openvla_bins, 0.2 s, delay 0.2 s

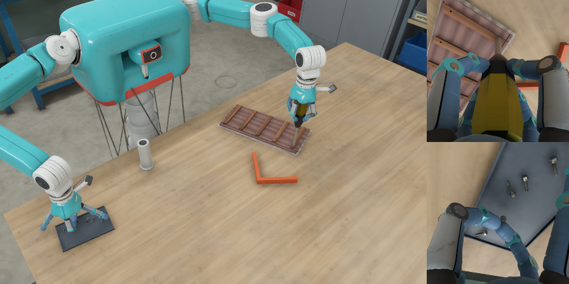R -401 236 1051, 0 74 68, 21 66 -72, 0, tips 0 -5 111, 89 0 115, 0 6 111, -86 0 117. L 283 -86 1198, 0 74 67, 72 47 -52, 26, tips 0 21 120, 21 0 121, 0 -19 120, -19 0 120. Base. Camera 903, 0 -73 -68

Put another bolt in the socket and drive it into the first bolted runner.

128 127 127 128 128 128 0 128 128 128 129 128 128 128 128 128 130 128 129 128 128 128 128 128 128 23 128 128 128 128 128 128 128 128 128 128 128 128 128 128 128
